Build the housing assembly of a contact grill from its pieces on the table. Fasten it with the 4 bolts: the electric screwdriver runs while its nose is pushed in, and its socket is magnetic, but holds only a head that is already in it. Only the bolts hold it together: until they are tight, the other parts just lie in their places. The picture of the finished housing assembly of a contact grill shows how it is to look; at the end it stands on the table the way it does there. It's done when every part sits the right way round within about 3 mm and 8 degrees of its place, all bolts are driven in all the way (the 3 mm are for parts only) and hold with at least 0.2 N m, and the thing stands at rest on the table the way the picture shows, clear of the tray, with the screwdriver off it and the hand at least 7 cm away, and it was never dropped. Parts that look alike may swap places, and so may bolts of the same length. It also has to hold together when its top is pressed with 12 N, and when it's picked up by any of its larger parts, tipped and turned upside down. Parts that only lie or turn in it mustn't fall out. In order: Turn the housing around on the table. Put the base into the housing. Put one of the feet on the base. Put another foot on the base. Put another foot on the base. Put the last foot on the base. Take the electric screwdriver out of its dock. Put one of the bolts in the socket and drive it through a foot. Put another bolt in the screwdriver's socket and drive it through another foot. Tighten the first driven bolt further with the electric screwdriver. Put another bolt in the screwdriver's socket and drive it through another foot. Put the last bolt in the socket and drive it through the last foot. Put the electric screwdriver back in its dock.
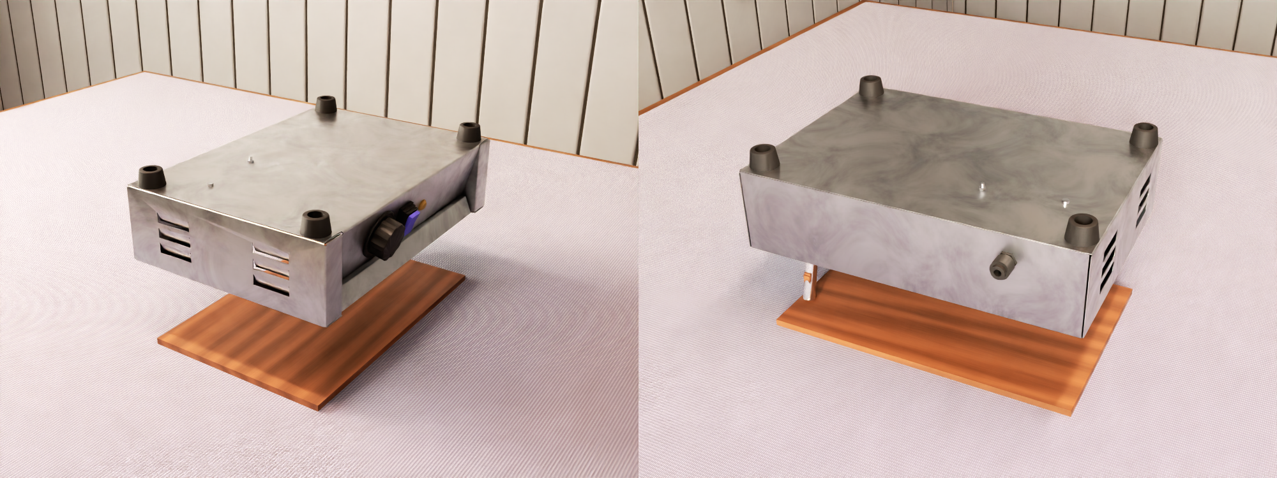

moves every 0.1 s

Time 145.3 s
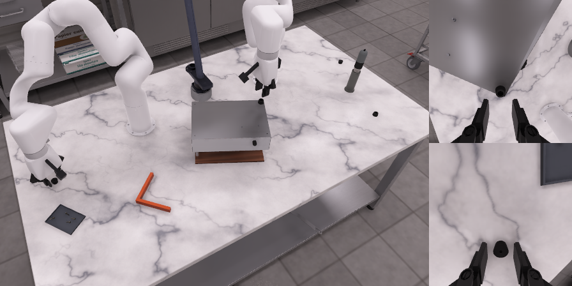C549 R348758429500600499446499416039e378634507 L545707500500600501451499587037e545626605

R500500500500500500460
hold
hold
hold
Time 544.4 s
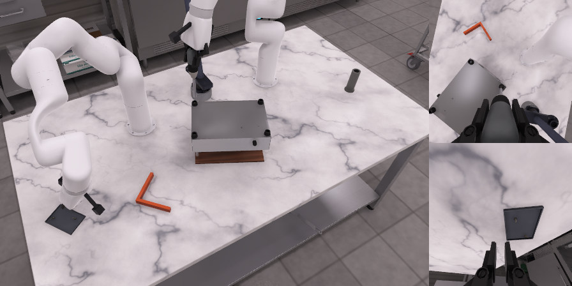C549 R382744398464591521449499414013e376641477 L479671495479596481434500575036e556622592

R522479519504517504540 L512490492500488500500
R522478521504518504540 L517489488500486500500
R525479522505518504540 L520491485500485500500
R526479521505517504540 L523489484500484500500
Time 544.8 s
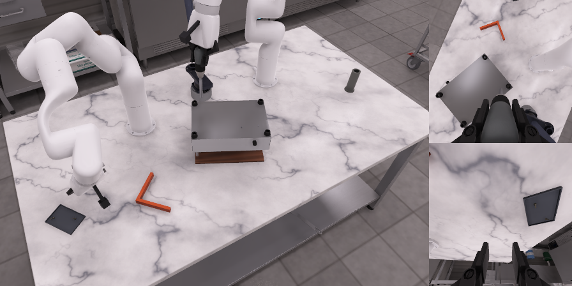C549 R393734408465587536427499432041e383637477 L487667489484596476418500558036e555622593

R526478522506518504540 L525490484500483500500
R526479522506518503540 L527491482500483500500
R527479522506518502535 L526490480500483500500
R527479523506518502500 L525492481500483500500
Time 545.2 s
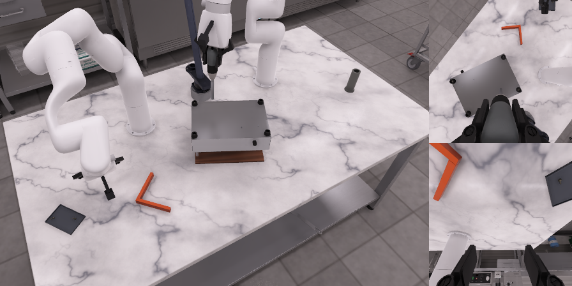C549 R405725417473582550412499453077e389633478 L498663481490596474406500535036e555622591

R529479524506518502500 L526494481500483500500
R529480525507518502500 L526494482500483500500
R530481526507518501500 L527494482500483499500
R531482526507518501500e515491510 L527496483500483499500
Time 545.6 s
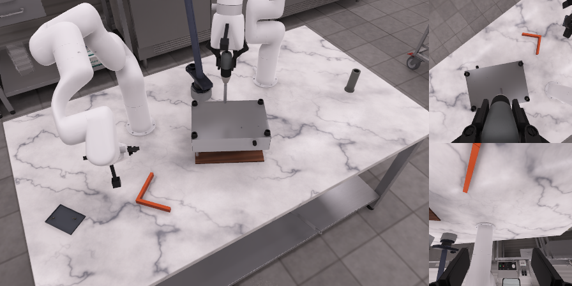C549 R417716429485577563403499478089e394630481 L510661474498596472401501510036e555622587

R532482526507519500500 L527497484500483500500
R531482524507518500500 L525499485500483500500
R530482524507519499500 L522500487499484500500
R531483523506518499500 L517501489499486500500
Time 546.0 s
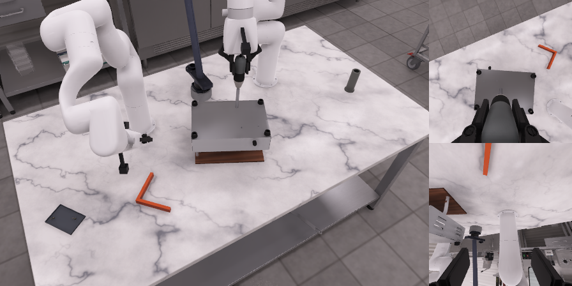C549 R431709439503571571400499504089e402626487 L521661468505596472401500485036e556622584

R530485522506518499500 L514503490500487500500
R531487522507518498500 L509503494500491500500
R532488522507518497500 L504501497500495500500
R533489524506518497500 L501500500
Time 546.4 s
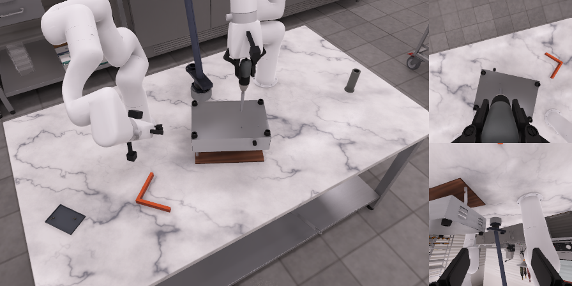C549 R444703449522564574404499529089e400625494 L524662465508596473404500474036e556622581

R533491525506518497500 L501500500
R531494523505519497500e468510523
R530496521505518497500
R529498520505518496500
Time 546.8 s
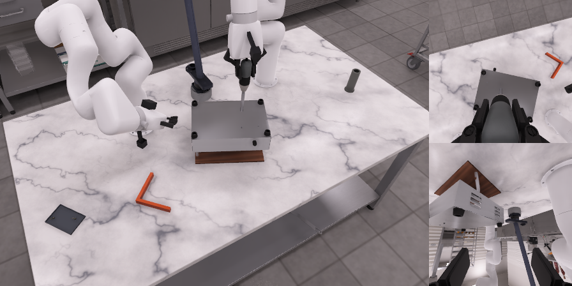C549 R458701459543557570415499553089e388628503 L524663465508596473404500474036e556622581

R529500520504517495500
R528503518504518495500e477515528
R527507517504519495500
R525512515503518495500
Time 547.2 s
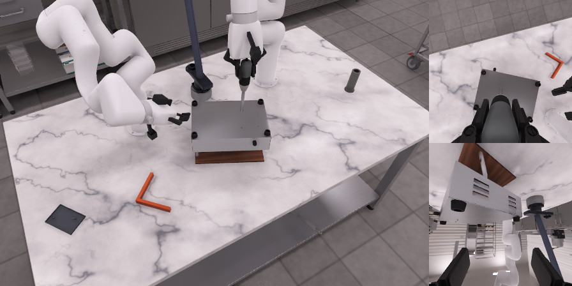C549 R470703467563550560431500573089e380634513 L524663465508596473404500474036e556622581

R523515514503517495500
R519516511503515496500
R514514508502513496500
R509510505501510497500
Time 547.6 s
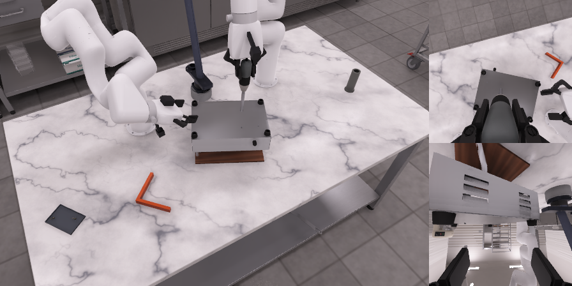C549 R477710472576544548447499584089e376638521 L524663465508596473403500474036e556622581

R505507503500506498500
R502503501499503499500
hold
hold
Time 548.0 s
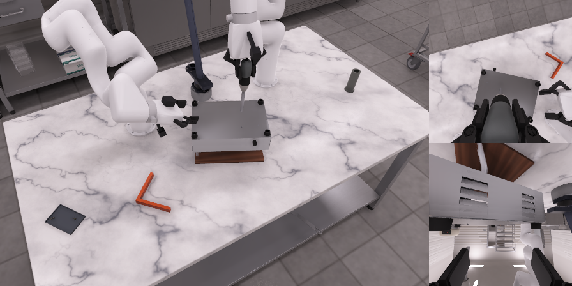C549 R478711472578543545450500586089e375640524 L524663465508596473403500474036e556622581

hold
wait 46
R500500500500499501500
R500499500500498502500
R500497500498495503500
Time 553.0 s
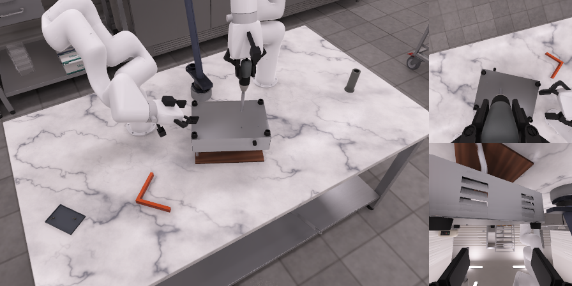C549 R478711472577544546449500586089e375639524 L524663465508596473403500474036e556622581

R499496499497491505500
R499495497497488506500e508488477
R500494495496485507500
R501494493496484507500
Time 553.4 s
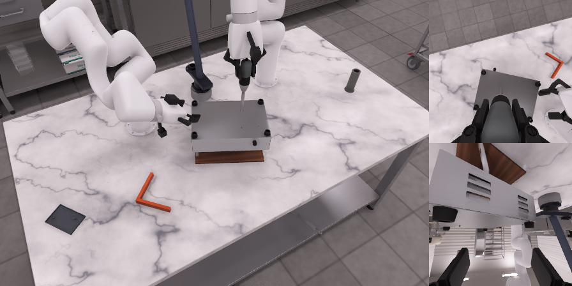C549 R478709471564553556435499576089e379634515 L524663465508596473403501474036e556622581

R502493491496483507500
R502494489497483506500
R503494487497483504500
R503495486497482503460
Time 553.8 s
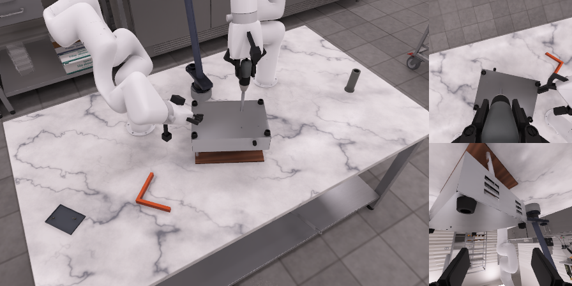C549 R478706467547560565420497560089e391627503 L524663465508596473403501474036e556622581

R502495485497482503460
R502495484497482502460
R504495484497483500500
R504495484497483498460
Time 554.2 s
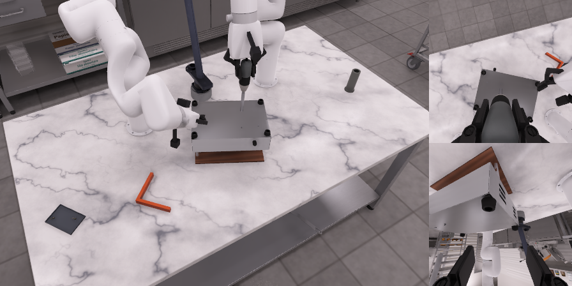C549 R480704460524565572406497534073e409623495 L524663465508596473403501474036e556622581

R503496484498483497460
R503496482497483496467
R504497483497483495500
R503498482497483494500
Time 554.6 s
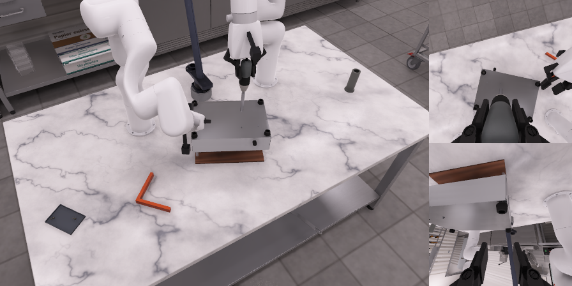C549 R481702453512567573401503513040e427623492 L524663465508596473404501474036e556622581

R503499482498483493500
R504498482498485491500
R505497483498485490500
R504497483497486489500e520507494
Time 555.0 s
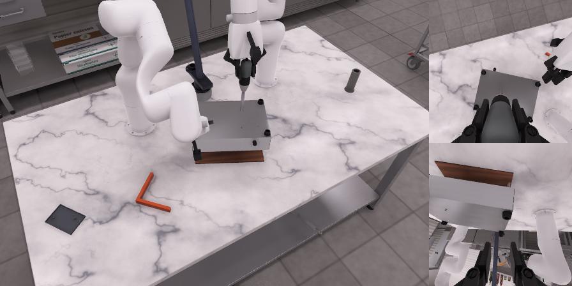C549 R483701445502569572402515489030e440627489 L524663465508596473403501474036e556622581

R503497483497487488500
R502497484498488487500
R503498485498489486500
R504499486498490485500
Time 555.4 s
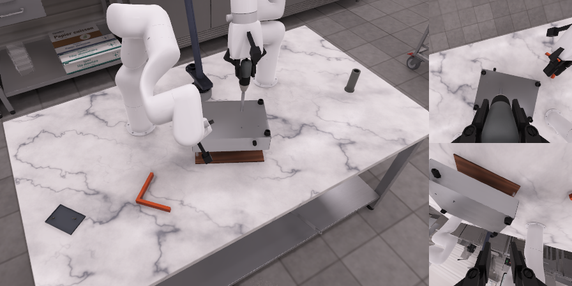C549 R485700438502571570412535467030e445629486 L524663465508596473403500474036e556622581

R503498485498491484500
R503498486498492484500 L499499501500501500500
R503499486498493483500 L498499502500503500500
R503499488498494482500 L495498504500506500500
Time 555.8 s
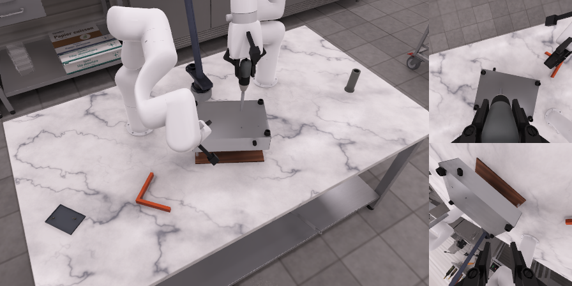C549 R486699431511572569428553456030e445630483 L524663466507596473403501476036e556622581

R503498490499495483500 L491498506500509500500
R502498491499496483500 L487498509500513500500
R502499492499497482500 L484500511500516500500
R500499493498498482500 L483500513499518500500
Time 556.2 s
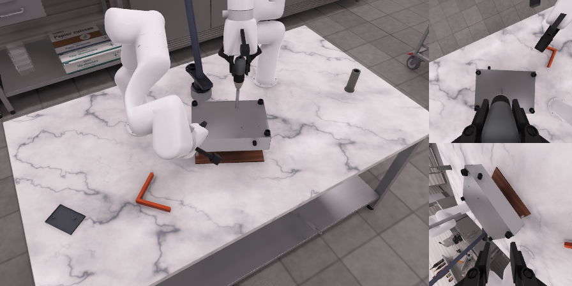C549 R487698427524568569447569451030e444630480 L518662469502596472400501494036e555622585

R500499495498498482500 L481502514500518500500
R500500496498499482500 L480501514500518500500
R500500497498500482500 L479503514501518500500
R499500498498500481500 L478502514500517501500
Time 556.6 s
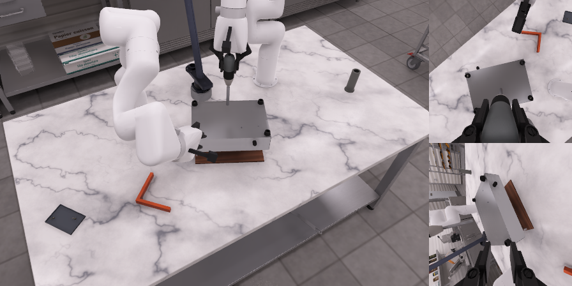C549 R487698426538562569466578448030e440629480 L511664474496596473402501518036e555622589

R499500499498501481500 L478503514500517500500
R499500501497501482500 L478504514500517500500
R498500503497502483500 L479504514500517500500
R498501506496502483500 L479505515500518500500
